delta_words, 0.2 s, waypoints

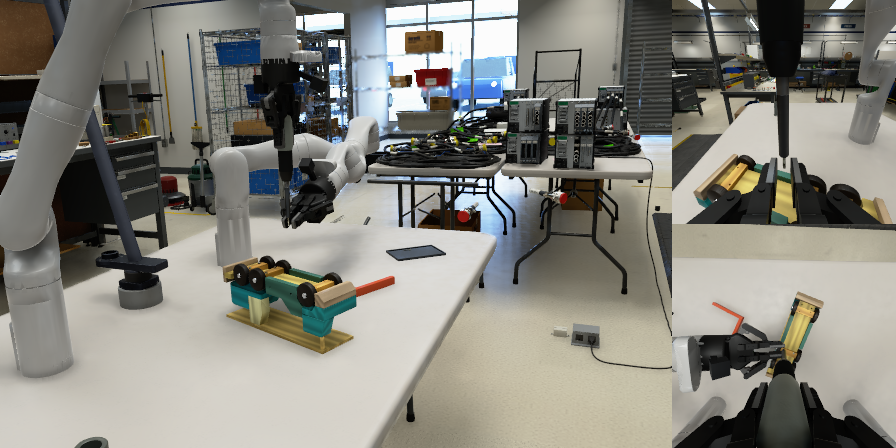R -109 108 1213, -1 100 1, -37 0 -93, 35. L -101 288 1236, -39 25 -89, -92 0 40, 14. Camera 509, -1 24 97, 100 4 0

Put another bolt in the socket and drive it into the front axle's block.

R up 1 ccw 1 close 9 L right 10 up 10 away 20 tipaway 0
